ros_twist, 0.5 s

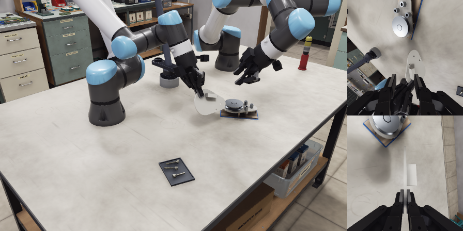R 374 -216 156, 42 13 -90, 90 -17 40, 4. L 486 -127 226, -64 1 -77, 62 -58 -53, 36. Camera 1019 -997 628, -61 62 -50, 71 70 0

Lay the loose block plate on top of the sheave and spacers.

right_twist: {linear: {x: 0.032, y: 0.061, z: 0.024}, angular: {x: -0.29, y: -0.63, z: 0.07}}
right_gripper: {position: 0.000}
left_twist: {linear: {x: 0.000, y: 0.000, z: 0.000}, angular: {x: 0.00, y: 0.00, z: 0.00}}
left_gripper: {position: 0.036}
